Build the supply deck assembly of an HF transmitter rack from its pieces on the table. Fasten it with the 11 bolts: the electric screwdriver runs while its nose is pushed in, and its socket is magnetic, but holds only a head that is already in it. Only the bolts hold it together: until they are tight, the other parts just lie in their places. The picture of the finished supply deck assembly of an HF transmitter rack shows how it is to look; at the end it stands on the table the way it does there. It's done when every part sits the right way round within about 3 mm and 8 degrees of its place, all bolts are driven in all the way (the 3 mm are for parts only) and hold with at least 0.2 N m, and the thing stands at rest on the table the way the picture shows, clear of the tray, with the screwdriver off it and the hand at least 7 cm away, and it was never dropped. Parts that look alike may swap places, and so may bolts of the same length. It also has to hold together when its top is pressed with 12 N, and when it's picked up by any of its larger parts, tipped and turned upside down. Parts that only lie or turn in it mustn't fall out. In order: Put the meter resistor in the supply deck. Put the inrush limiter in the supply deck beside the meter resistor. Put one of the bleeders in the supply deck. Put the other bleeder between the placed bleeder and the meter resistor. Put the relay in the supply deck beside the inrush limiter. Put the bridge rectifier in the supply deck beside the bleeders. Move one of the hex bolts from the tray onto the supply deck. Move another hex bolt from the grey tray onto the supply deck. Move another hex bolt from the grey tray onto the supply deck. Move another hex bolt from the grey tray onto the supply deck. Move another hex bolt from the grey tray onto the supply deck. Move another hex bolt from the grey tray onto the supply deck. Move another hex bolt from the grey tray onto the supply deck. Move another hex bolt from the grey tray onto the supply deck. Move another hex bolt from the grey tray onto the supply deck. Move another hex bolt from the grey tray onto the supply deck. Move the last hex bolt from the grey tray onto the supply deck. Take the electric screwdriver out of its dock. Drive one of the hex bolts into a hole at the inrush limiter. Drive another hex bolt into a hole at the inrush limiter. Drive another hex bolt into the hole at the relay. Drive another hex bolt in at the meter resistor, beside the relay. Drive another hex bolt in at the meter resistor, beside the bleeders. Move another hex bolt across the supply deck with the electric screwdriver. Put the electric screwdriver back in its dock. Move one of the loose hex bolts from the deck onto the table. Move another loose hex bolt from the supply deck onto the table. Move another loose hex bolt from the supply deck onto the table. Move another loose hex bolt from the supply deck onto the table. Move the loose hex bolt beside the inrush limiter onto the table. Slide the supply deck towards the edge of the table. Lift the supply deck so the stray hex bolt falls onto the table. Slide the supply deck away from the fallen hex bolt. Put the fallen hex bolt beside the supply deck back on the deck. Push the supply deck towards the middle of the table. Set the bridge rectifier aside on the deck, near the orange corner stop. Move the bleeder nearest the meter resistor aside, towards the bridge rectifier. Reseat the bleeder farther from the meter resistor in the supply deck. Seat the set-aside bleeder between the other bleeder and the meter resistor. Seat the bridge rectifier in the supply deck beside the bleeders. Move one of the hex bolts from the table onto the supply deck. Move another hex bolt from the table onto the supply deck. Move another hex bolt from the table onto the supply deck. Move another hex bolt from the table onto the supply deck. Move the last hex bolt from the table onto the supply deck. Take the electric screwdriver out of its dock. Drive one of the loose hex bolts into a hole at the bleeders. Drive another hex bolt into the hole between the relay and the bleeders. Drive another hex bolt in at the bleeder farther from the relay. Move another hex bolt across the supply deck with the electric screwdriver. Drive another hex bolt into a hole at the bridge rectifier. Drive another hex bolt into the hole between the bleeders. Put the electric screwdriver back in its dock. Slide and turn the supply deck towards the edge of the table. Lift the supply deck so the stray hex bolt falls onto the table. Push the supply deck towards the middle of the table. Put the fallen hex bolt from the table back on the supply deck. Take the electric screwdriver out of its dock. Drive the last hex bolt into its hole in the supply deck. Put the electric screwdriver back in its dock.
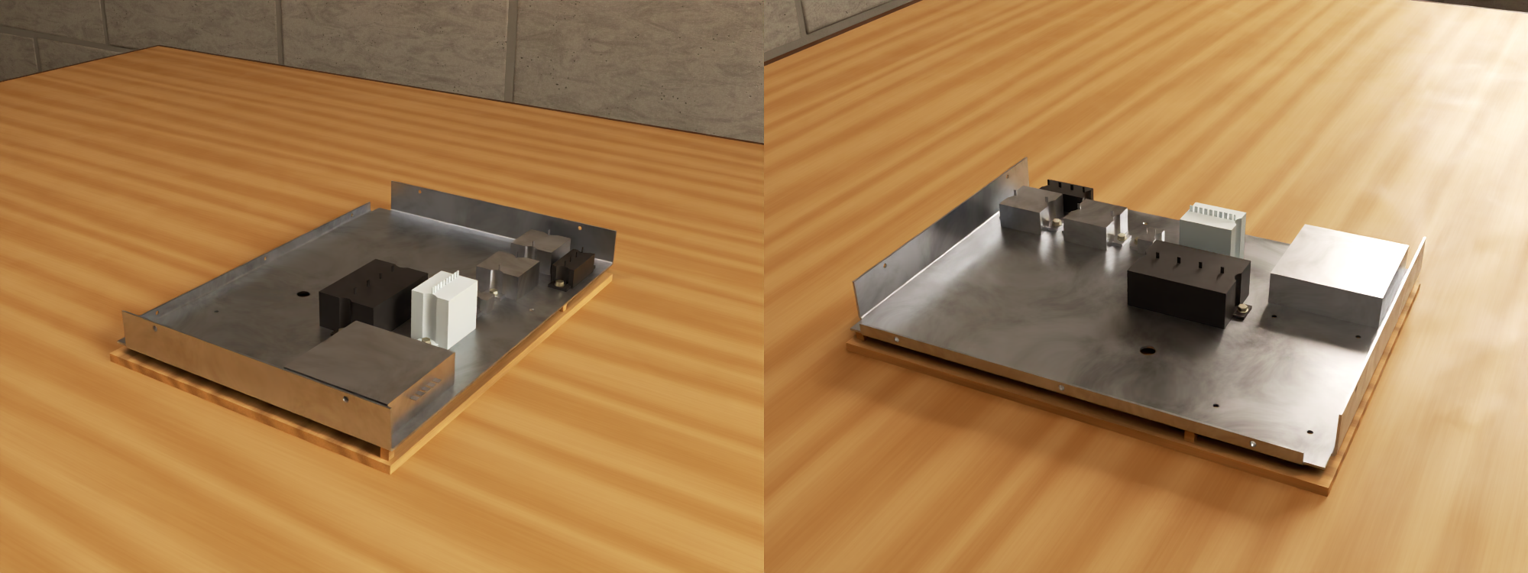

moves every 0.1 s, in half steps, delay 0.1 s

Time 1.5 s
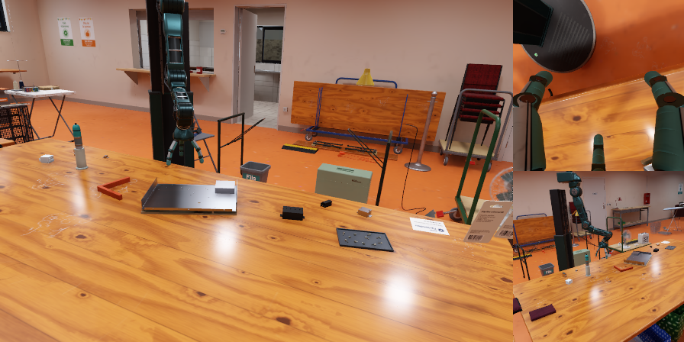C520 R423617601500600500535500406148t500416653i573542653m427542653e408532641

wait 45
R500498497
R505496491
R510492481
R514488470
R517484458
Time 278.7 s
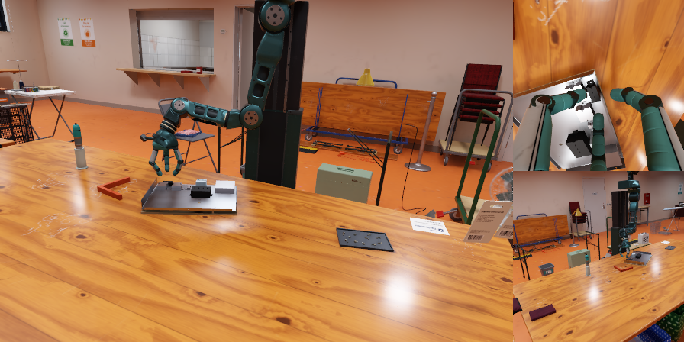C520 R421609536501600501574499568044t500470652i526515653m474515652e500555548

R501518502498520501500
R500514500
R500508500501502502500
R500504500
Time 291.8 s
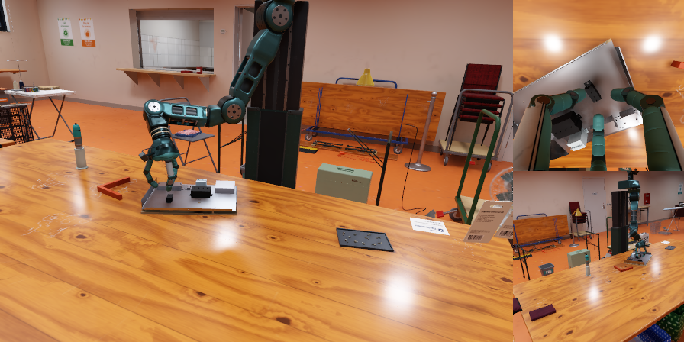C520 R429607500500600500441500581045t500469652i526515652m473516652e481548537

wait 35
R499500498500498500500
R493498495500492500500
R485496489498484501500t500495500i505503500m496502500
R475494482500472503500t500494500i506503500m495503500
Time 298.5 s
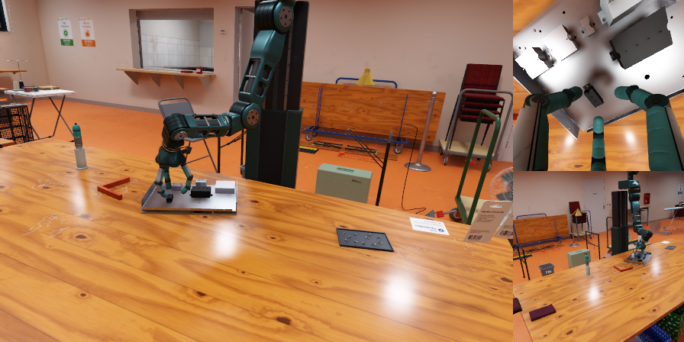C520 R435612501500600500555500417057t500463652i532519652m468518652e494551530

hold
R499500498500500500500
hold
R500500500
hold
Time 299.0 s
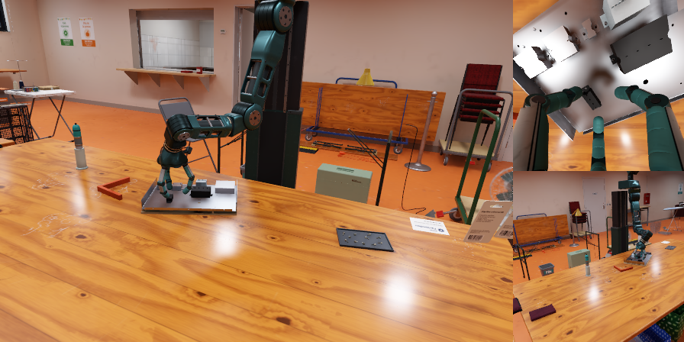C520 R436613502500600501558500419057t500463652i532519652m468518652e495552531

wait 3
R500502500
R500506500500502500500
R499512498500504500500
R500516500500504500500
R500516500500504500500
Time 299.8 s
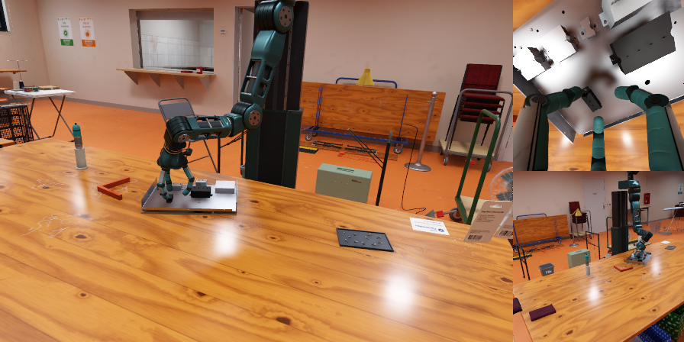C520 R435615502500600501557500418057t500463652i532519652m468518652e495552531

R502516499
R500512497
R502508499t500502500i499499500m501499500
Rt500501500
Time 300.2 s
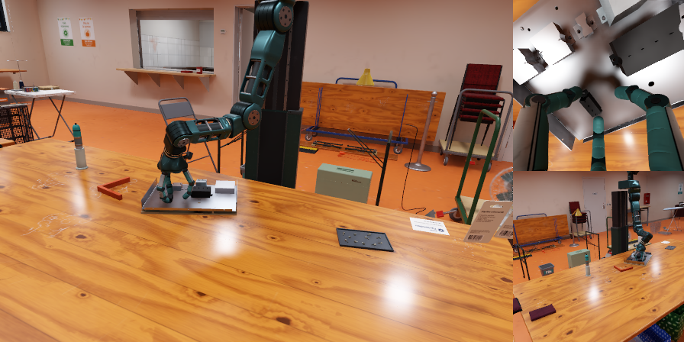C520 R436618501500600501556500417057t500463652i532518652m468518652e494551530

Rt500505499i494497499m506496499
R500500500500498500500t500508498i490494497m511494497
Rt500506499i492495498m508495498
R500500500500496500500t500507499i492495498m508495498
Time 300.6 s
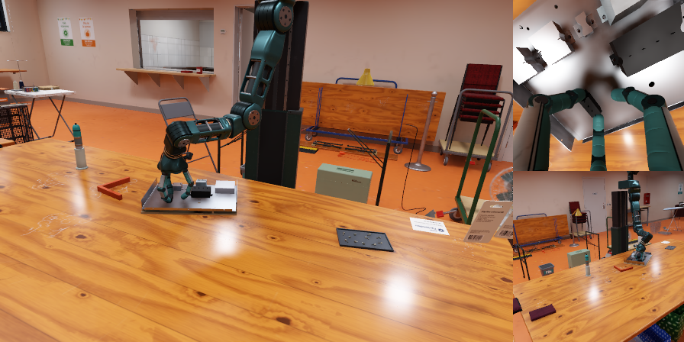C520 R436618501500600501556500417041t500470651i525514650m476514650e494551530

Rt500506499i493496499m507496499
R501500502500498500500i495497499
R501500502500498500500t500507498i496497499m508496497
Rt500508498i497498499m508495497
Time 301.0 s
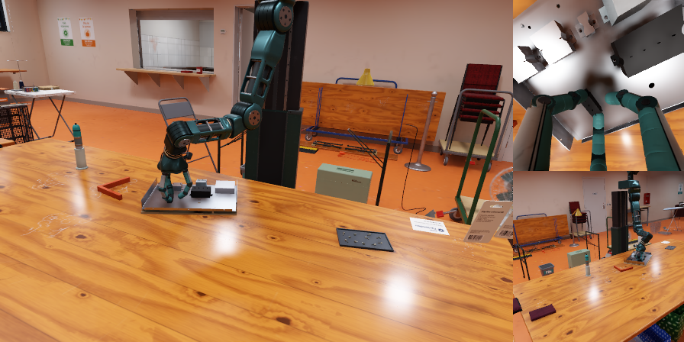C520 R436618501500600501558500418032t500472651i517510649m478513651e495552530

R500500500500498500500
Ri498499500m509495497
R500500500500498500500t500508498
hold
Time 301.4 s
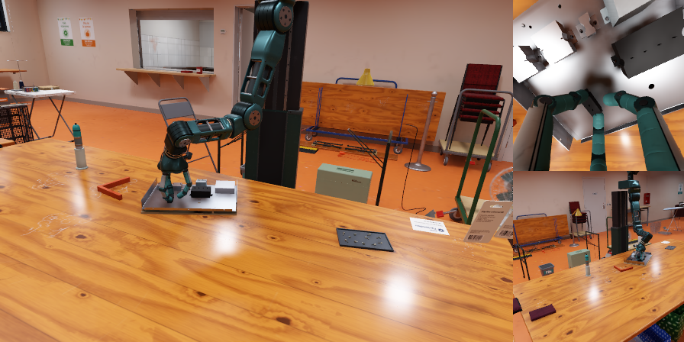C520 R436618502500600501559500419029t500473651i515508648m478513651e495552531

Ri499499500m510495497
Rt500508497m510494496
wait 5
Rm510495496
R500498500m510495496
R500494500m510495496
R500486500m510495496
